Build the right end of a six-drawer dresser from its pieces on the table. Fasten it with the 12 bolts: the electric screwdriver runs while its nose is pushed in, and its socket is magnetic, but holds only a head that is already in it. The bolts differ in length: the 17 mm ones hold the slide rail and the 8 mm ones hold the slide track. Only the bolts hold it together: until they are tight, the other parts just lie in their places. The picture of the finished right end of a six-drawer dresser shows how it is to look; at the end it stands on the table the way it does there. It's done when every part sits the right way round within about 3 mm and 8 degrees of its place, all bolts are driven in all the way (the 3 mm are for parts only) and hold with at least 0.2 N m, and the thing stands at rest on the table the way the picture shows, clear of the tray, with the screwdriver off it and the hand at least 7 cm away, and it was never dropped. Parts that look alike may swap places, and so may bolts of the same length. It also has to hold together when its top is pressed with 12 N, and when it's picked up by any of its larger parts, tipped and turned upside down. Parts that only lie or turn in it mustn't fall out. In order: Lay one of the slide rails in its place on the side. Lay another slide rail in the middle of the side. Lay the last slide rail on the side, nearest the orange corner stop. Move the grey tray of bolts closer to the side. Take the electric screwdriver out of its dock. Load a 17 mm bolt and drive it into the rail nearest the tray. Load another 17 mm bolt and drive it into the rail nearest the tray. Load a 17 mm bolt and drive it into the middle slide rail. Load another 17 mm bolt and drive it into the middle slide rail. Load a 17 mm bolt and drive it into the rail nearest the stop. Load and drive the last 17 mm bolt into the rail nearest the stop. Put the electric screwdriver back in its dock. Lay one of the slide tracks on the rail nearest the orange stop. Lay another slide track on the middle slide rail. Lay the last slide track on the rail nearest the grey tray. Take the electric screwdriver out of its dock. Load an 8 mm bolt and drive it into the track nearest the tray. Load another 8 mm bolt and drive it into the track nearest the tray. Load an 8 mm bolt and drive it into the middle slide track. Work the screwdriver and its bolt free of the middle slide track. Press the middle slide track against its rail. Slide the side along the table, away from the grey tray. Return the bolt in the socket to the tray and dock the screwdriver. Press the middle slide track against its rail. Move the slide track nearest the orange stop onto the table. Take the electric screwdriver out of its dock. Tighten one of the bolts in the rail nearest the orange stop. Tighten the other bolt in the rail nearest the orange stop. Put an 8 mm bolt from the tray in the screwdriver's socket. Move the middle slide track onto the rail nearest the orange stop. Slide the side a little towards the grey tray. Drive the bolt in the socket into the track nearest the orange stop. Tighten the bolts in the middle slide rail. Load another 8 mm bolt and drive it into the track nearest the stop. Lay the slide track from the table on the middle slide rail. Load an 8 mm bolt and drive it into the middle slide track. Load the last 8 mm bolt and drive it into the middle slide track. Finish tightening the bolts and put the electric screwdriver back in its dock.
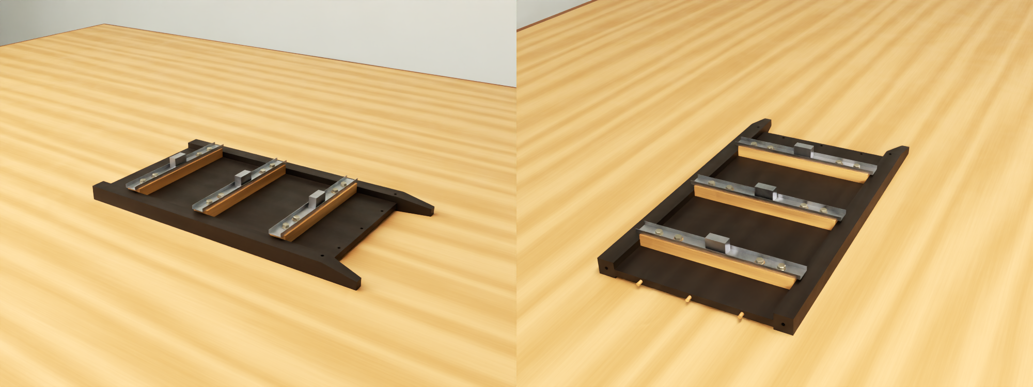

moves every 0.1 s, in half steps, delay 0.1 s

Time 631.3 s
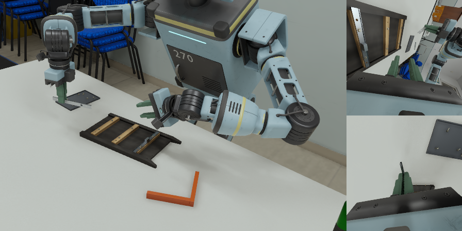C530 R414653528499600500536500593003e404602604 L480645509428539558467408521026e596629472

R582480519500586497500 L481488515515500522500
R581480518500586500500 L483492514512500516500
R579480516500586500500 L484494512511500514500e488526514
R578480515502586499500 L486494511508500514500
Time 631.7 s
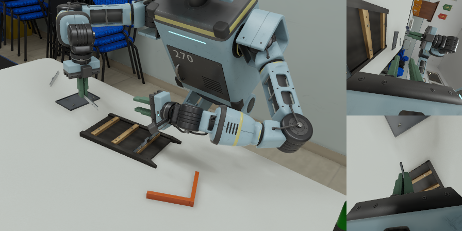C530 R431648532500600500584500554003e404601604 L476641512423516562486401509026e595640477

R578478515502584499500 L487494510507500512500
R578480515502584499500 L487496513507500509500
R581480512500584500500e513484464 L486496511506500508500
R586480498500584500500 L486498511503500508500
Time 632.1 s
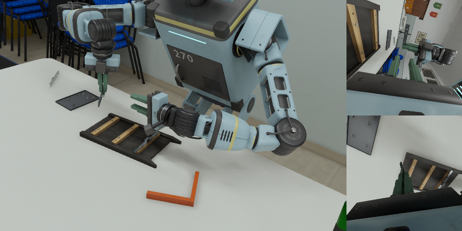C530 R448644535500600501600500494003e406599599 L473640514422505563495400503026e592645480

R584482484500578500500 L486498511
R567490472499558498500 L486498508502500503500
R543496471499536498500 L489500506
R519500482502516499500 L495500504501500502500
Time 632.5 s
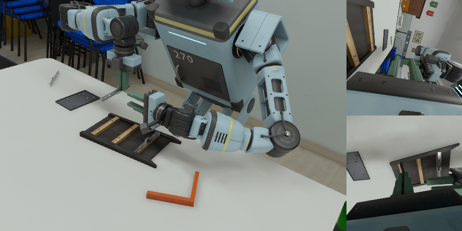C530 R465640533499600500583501444003e411596587 L470639516422501563499400500026e589648482

R505500493
hold
hold
hold
hold
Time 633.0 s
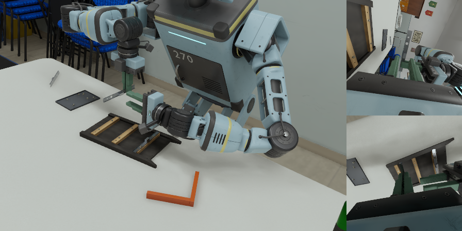C530 R467640531500600501579501438003e413596584 L469639517422500563500400500026e589649482

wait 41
L495500507
L484498515502500499500
L478498520
L478498520500498497500
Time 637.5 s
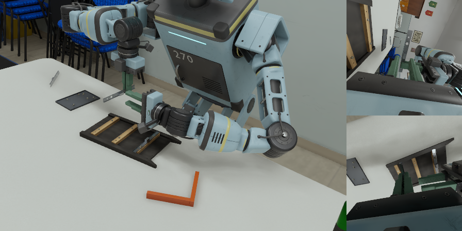C530 R467640531500600501579501438003e413596584 L468639518422500563500400499026e587649482

L479500519
L482500517
L487500513
hold
